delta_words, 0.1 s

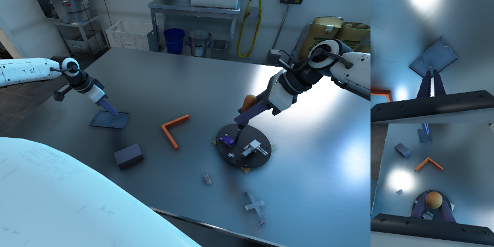R 181 394 397, -44 87 24, 46 0 89, 34. L -315 518 545, 21 95 23, -75 0 66, 9. Base. Head 33 47. Camera 1318, 0 74 68, 100 0 0

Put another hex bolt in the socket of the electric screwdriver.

R left 1 near 1 tipaway 0 close 34 L down 1 ccw 1 open 1 B500500500 E499500
